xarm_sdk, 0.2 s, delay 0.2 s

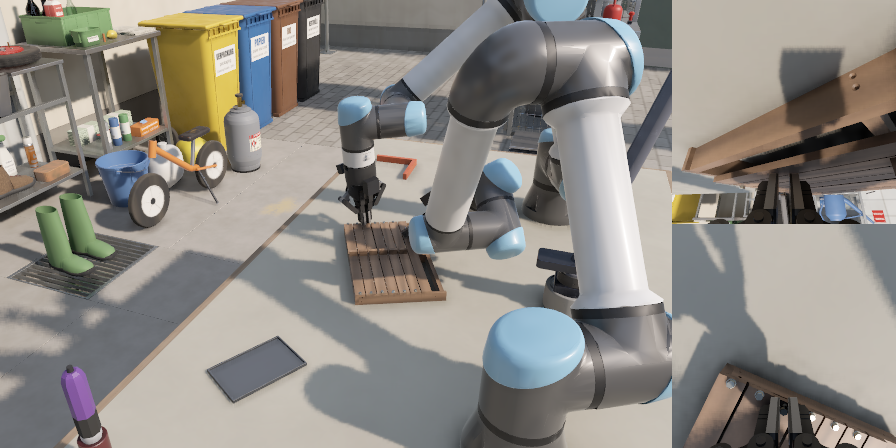R 489 -141 814, -5 -13 -99, -60 -79 13, 6. L 360 -110 811, 71 -20 -68, 26 97 -1, 8. Camera 72 1046 1454, 34 -82 -47, -93 -38 -2
right.set_servo_cartesian([489.2, -140.6, 813.6, 172.3, -2.0, -36.8])
right.set_gripper_position(57)
left.set_servo_cartesian([359.7, -109.8, 810.5, -179.5, 47.3, 165.2])
left.set_gripper_position(80)

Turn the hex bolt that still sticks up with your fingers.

right.set_servo_cartesian([488.2, -141.3, 809.6, 173.0, -4.2, -54.1])
right.set_gripper_position(0)
left.set_servo_cartesian([359.0, -108.6, 795.0, -180.0, 45.6, 164.6])
left.set_gripper_position(84)
